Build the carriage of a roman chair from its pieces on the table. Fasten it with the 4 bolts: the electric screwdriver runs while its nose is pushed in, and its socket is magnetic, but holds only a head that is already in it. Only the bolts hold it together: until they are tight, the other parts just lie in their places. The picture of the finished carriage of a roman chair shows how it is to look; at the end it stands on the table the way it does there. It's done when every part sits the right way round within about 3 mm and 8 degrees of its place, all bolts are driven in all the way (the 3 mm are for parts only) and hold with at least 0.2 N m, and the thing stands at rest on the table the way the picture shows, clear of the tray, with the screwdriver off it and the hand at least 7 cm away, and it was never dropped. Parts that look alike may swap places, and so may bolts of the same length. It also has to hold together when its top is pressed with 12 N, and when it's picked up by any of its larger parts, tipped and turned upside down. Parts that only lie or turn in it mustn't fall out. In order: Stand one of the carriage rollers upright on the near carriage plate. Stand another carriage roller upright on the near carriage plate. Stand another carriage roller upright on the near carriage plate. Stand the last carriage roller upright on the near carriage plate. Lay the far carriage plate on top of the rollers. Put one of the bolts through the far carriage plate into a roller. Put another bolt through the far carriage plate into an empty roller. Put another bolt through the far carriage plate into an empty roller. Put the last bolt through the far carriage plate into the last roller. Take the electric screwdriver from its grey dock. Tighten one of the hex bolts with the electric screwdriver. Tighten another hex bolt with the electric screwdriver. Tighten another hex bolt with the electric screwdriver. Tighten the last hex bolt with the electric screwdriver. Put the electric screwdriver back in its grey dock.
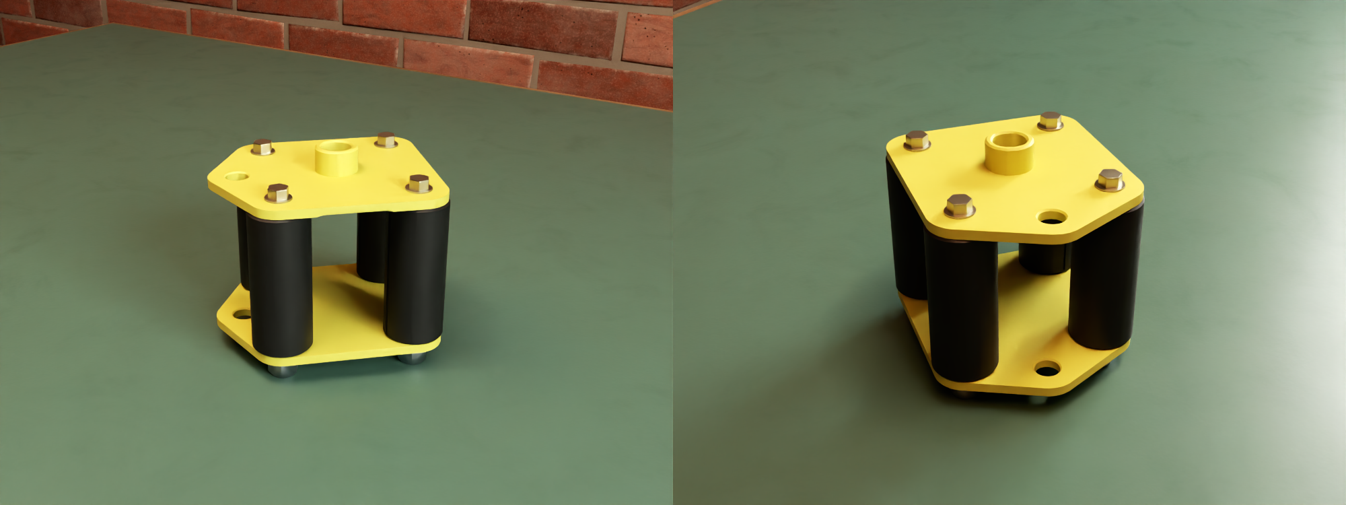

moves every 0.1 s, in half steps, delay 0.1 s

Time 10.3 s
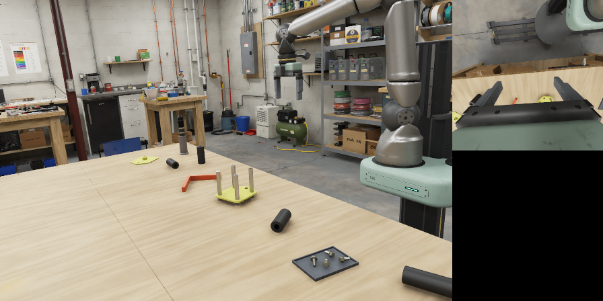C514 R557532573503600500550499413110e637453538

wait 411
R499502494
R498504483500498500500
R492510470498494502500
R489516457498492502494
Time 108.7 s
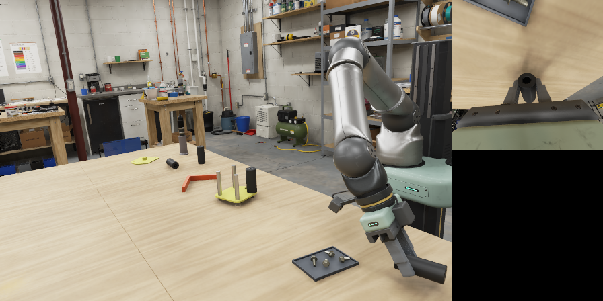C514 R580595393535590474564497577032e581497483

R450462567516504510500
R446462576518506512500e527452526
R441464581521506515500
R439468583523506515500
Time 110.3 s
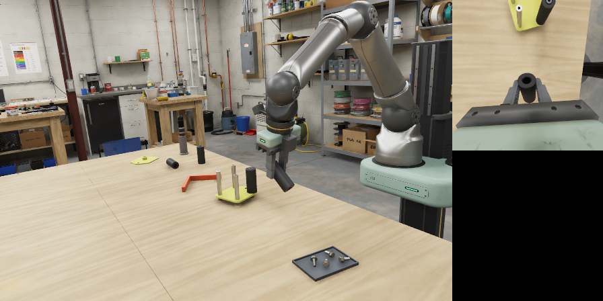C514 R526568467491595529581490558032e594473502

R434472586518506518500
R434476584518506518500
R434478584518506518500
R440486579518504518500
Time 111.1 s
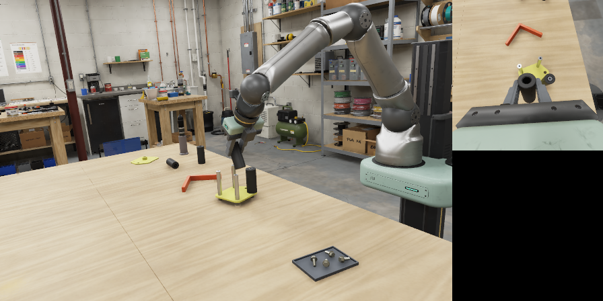C514 R501561501471580553587498550032e591474505

R485512521505500505500
R494510511503500503500
hold
hold
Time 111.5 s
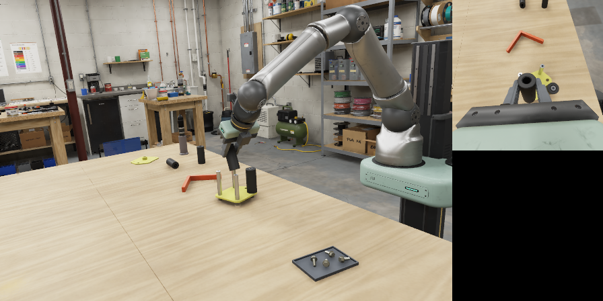C514 R498563505469577556587499549032e589475504

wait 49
R500502500
R498508500
R498510502498500500500
R500510502
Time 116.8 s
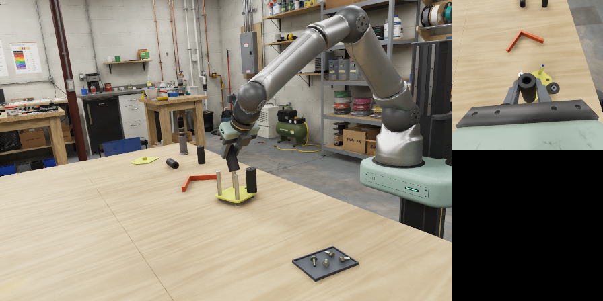C514 R498565505469577555587500549032e589475504

R502510502
R500510500
R500508500
R500508498
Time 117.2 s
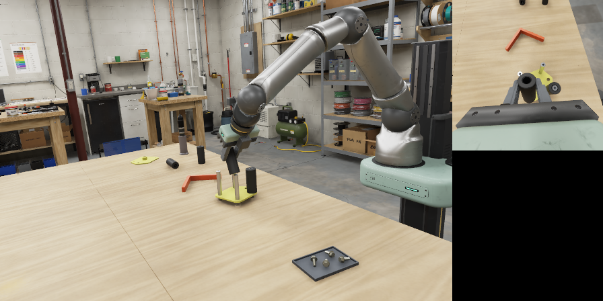C514 R498567505469578555587500549032e588476504

R503504497
R503502495
R504500493502500502500
R504500493507500504500
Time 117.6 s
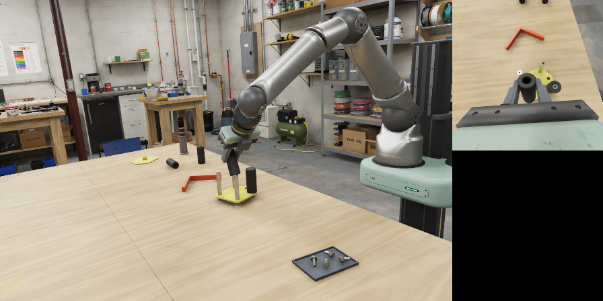C514 R498568505469577555587500549032e588476504

R504498493511500506500
R504498491512500509500
R506496491512500509500
R506496491515500507500
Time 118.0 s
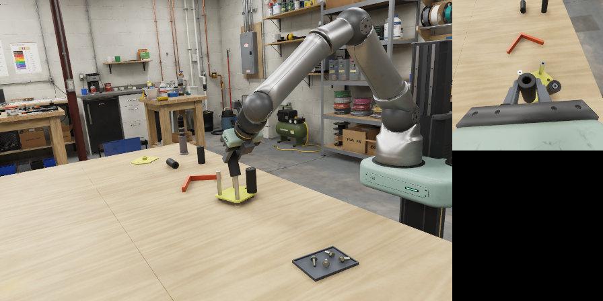C514 R499567503465570562587500549032e589477500

R506498491515500507500
R506498491514500509500
R506498491514500509500
R504498491516500510500
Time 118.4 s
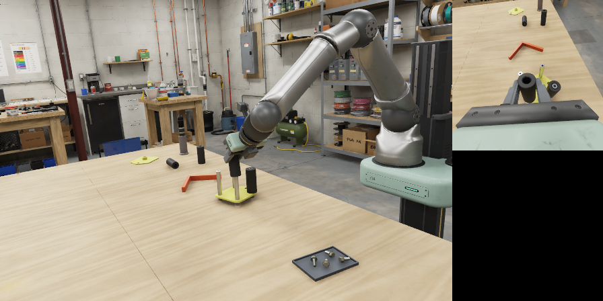C514 R500566502460559570587501549032e590479494

R504500493516500510500
R503500495513500507500
R502502500507500504500
R500504502503500503500
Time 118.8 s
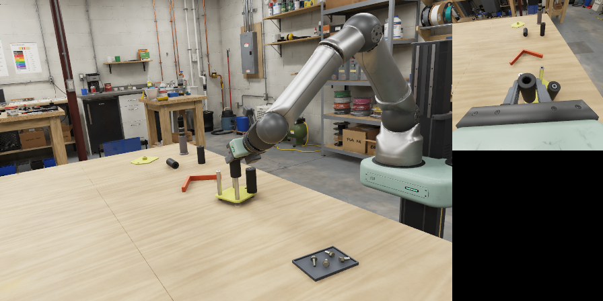C514 R501566500457549576587501549032e591483488

hold
hold
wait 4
R500502500
R500506500
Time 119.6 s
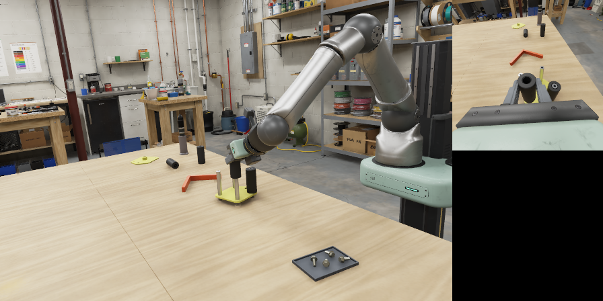C514 R501567500456548576587501549032e591483488

R500516500
R498526502
R498536502
R498544502
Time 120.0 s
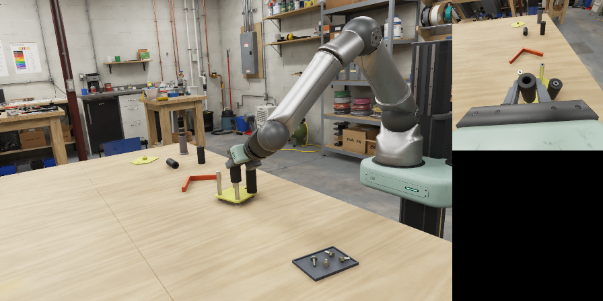C514 R501571500456548576587501549032e590485486

R499548504
R500546502
R500538502
R500528502503500497500
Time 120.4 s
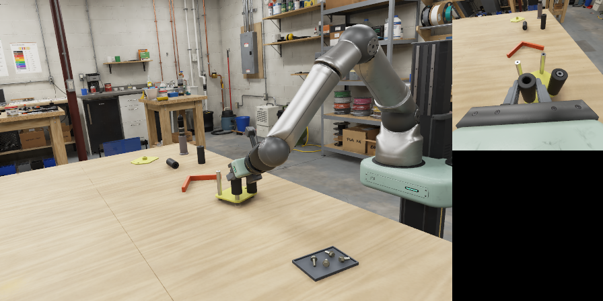C514 R501582500456548576587501549032e586491483

R498520502
R500512502503500503500
R500504502503500507500
R500504502497500503500
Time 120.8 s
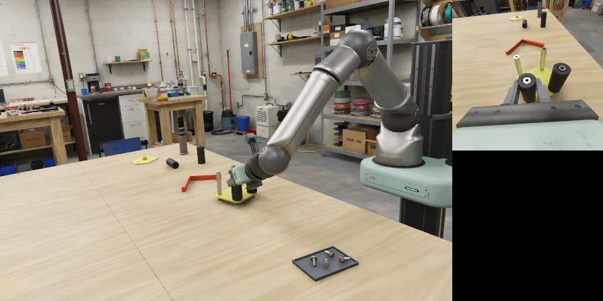C514 R501585500456547577587501550032e585493482

R500504502494500501500
R500504502497500497500
R500506502499500496500
R498506502503500497500
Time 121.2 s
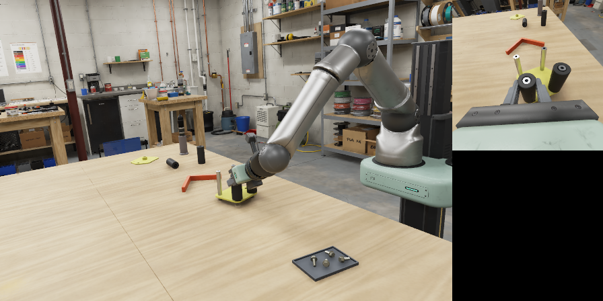C514 R501585500456549576587501549032e586492482

R498506500504500499500
R500502502502500502500
hold
R500502502498500500500
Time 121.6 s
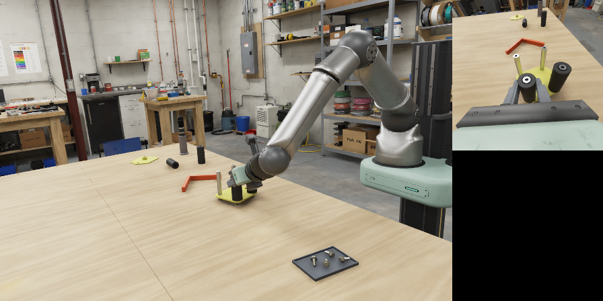C514 R501585500456547576587501550032e585493482

hold
hold
hold
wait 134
R500502500500500500515
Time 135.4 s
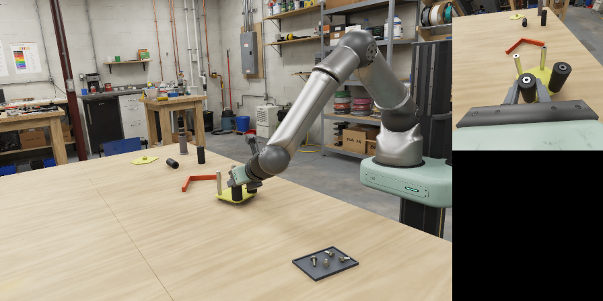C514 R501585500456548576587501550032e585493482

hold
hold
R500496498
R503492495
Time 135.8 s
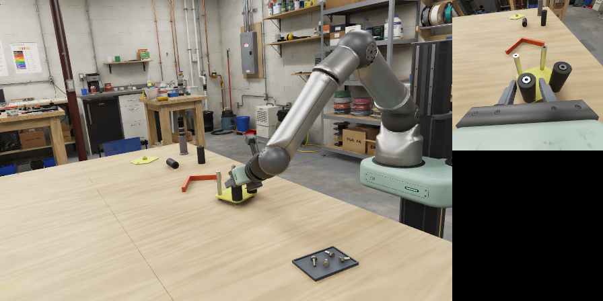C514 R501585500456548576587501550047e585493482

R507484487
R508476481
R511464476
R517454471
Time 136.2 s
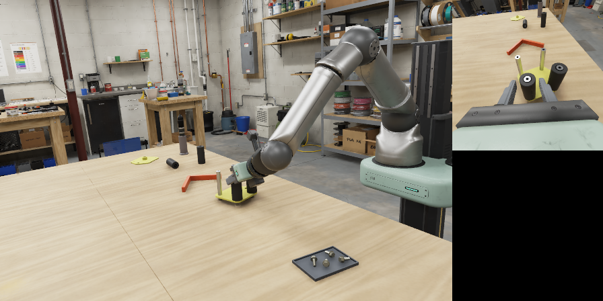C514 R502581497456548576587501550047e587491482

R523448470
R528446475498502500503
R529450490497504497500
R529460508493506496500
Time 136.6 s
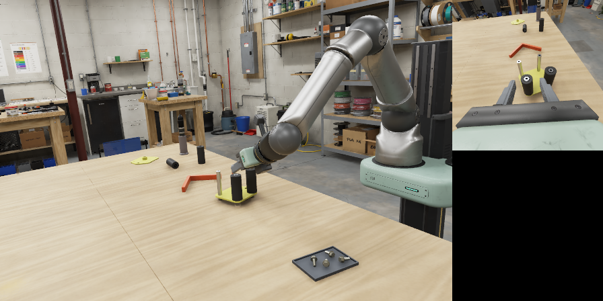C514 R508570491457549576587501549050e593485483

R528476522491506496500
R528490531491506496504
R525502534491506496500
R519510535493506496500
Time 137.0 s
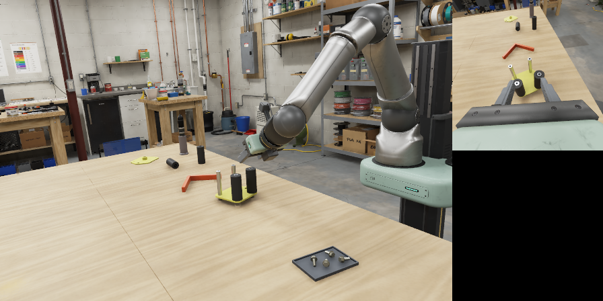C514 R514565497462555574589502545054e597477489

R512514527495506497500
R509514516497504497500
R507510508
hold
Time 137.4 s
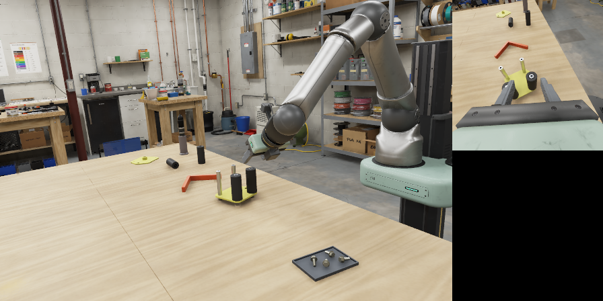C514 R517568502465559573591501542054e598475493

R500500500
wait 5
B500497500
B500490500
B500481500
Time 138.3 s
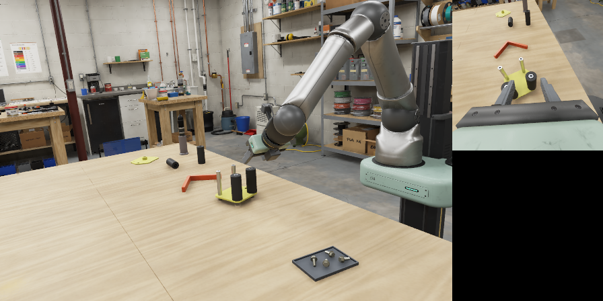C514 R517568502465559573591501542054e598475493

B500472500
B500464500
B500457500
B500451500
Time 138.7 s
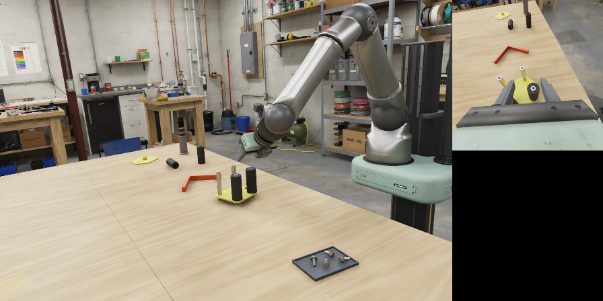C514 R511568512465559573591501542054e592475503

B501446500
B501441499
B500437499
B500434500
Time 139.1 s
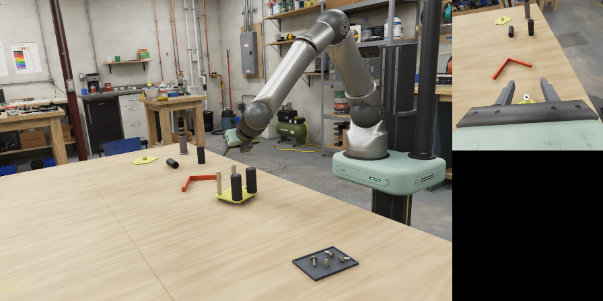C514 R498568533465559573591501542054e579475523

B500432500
B500431500
B501432500
B501433500
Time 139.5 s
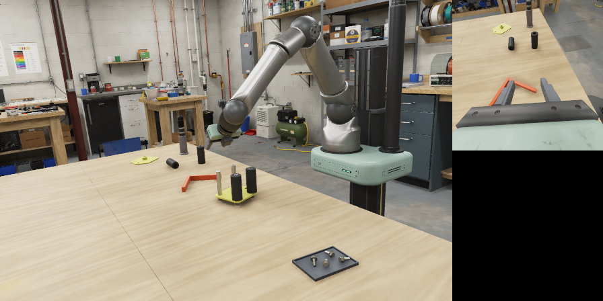C514 R483568559465559573591501542054e564475549

B500436500
B500439500
B500443499
B501448499
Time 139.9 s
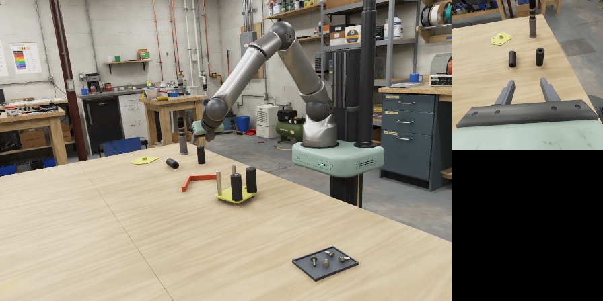C514 R468568584465559573591501542054e549475574

B501455500
B500462500
B500468500
B500476500
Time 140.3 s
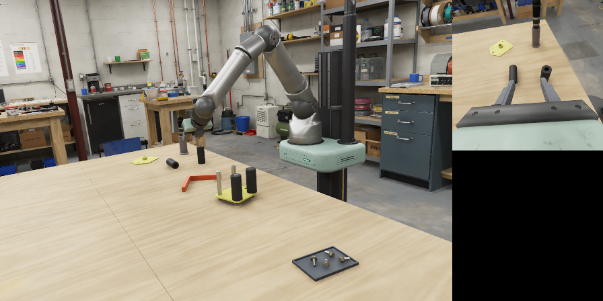C514 R458568602466559573591501542054e538475592

B500485500
B500494500
hold
hold
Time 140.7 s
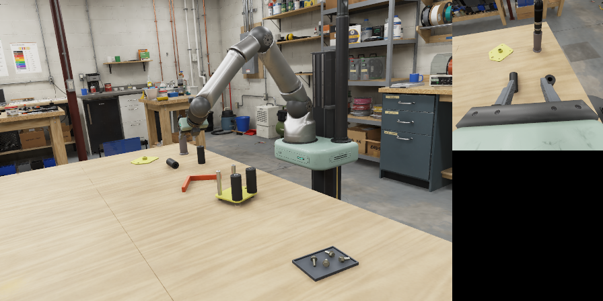C514 R454568608466559573591501542054e535475598

hold
hold
hold
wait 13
R503504503
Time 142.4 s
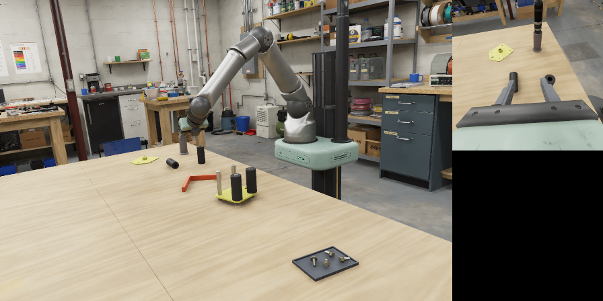C514 R454568608466559573591501542054e535475598

R509508506498502500500
R518514510495504497500
R526522514493504496500
R531534515493506496500
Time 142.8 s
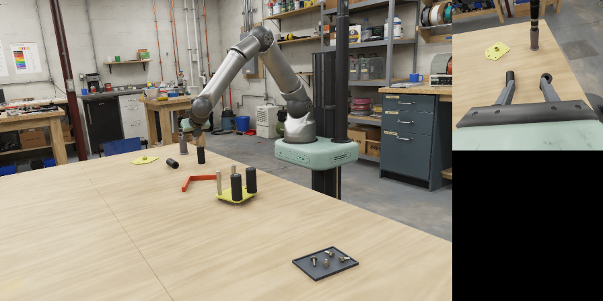C514 R458571610468562572592501540054e535474600

R537546518491508494500
R537552518491508496500
R533552519493506496500
R526548514495504497500
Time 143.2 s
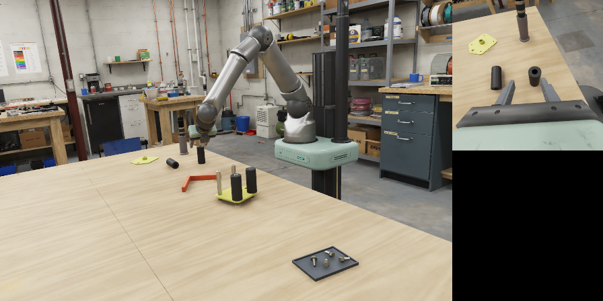C514 R465581613473567570594501535054e535474600

R516542510497504497500
R509530504
R502520500498500500500
R500510500
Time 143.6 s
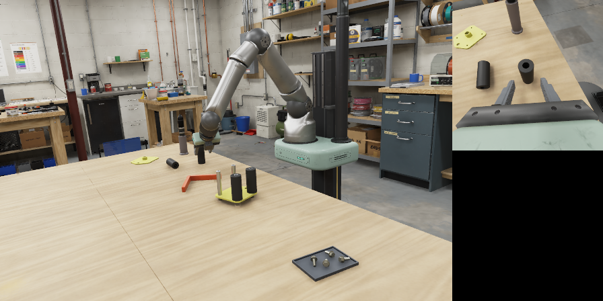C514 R468589615476568569594500533054e532476598

hold
R500500500
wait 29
R500502502
R499506506
R495514513
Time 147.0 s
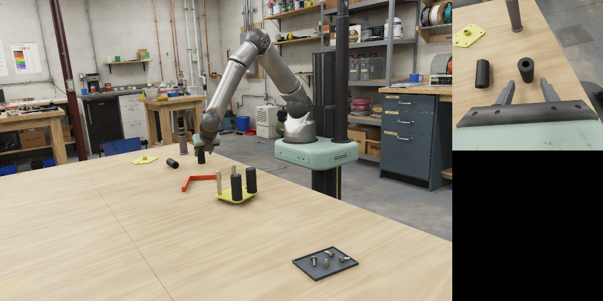C514 R468590615475569568594501534054e532477598

R492522519
R491526525
R490528528
R491526525
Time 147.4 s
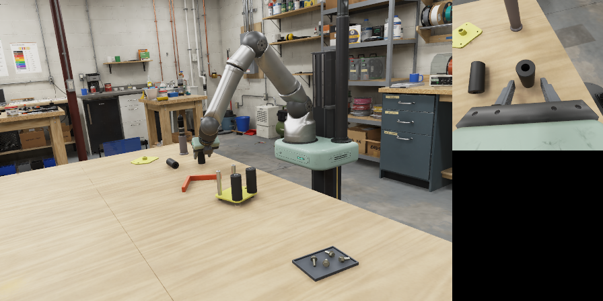C514 R465596621475569568594501533054e528480597

R492522519
R495514513
R496508509
R499504504
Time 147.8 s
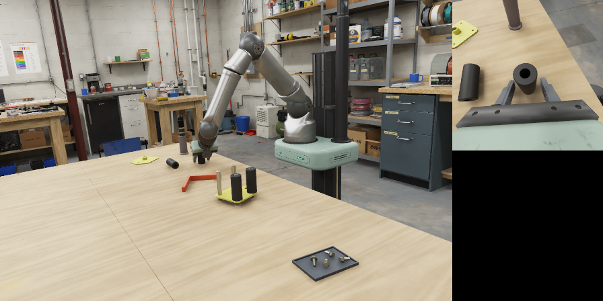C514 R464599624475569568594500533054e526482597

hold
R500500500
R500500500500500498460
R500500500500500498460
